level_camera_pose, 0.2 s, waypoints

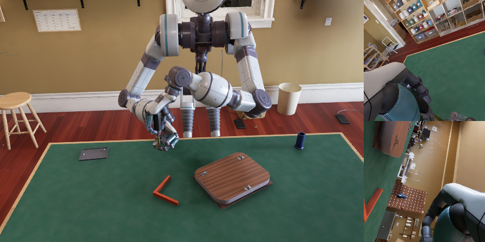R -130 864 1127, -53 18 -83, 79 -26 -56, 0, tips 24 49 132, 28 64 135, 9 54 84. L -127 749 1134, 1 100 -3, 81 1 59, 21, tips 25 -38 153, 35 -78 154, 8 -81 155. Base. Camera 1795, -1 53 85, 100 3 0
R468716532447518417579474444000t500500500i500500500m500500500 L468687534501600497581501559021t500500500i500500500m500500500 B500500500

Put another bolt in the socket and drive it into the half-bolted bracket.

R467716532t500502499i500498499m500500501 L468687534501600497581501559006t500475491i497512496m500515494
